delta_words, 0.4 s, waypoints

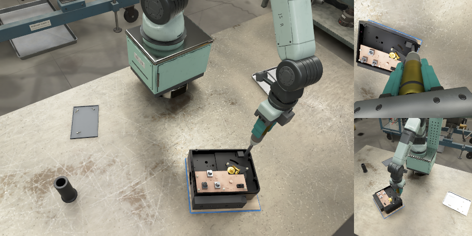R 296 613 437, -4 100 -1, 82 3 57, 34. Camera 829, 6 80 60, 100 -8 0

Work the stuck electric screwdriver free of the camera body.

R left 1 down 11 away 1 tipnear 1 tipleft 1 close 10
